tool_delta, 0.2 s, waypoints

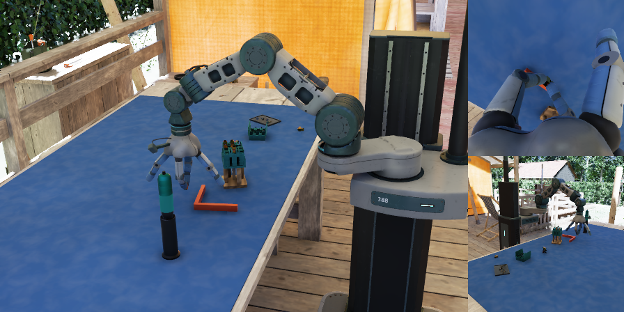R -171 749 1543, 0 100 0, 19 0 98, 6, tips 0 -12 157, 112 0 148, 0 13 157, -112 0 148. Base. Camera 823, -1 40 92, 100 3 0

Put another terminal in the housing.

R500501450500500500494t500502499i500500500m500497499r500500500 B500500500
